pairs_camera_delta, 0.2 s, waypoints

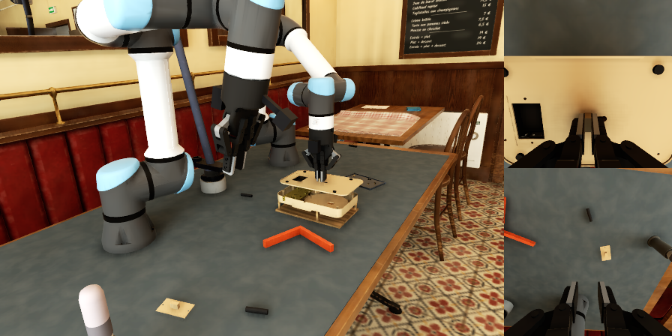R -30 -17 610, -15 89 44, -54 30 -79, 24. L 220 18 1091, 6 95 31, 79 15 -60, 7. Camera 1257, -6 -95 -32

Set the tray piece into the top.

L: position x=-9 y=+8 z=-9 rotation rx=-2.0 ry=-0.4 rz=+1.5 grip=-7
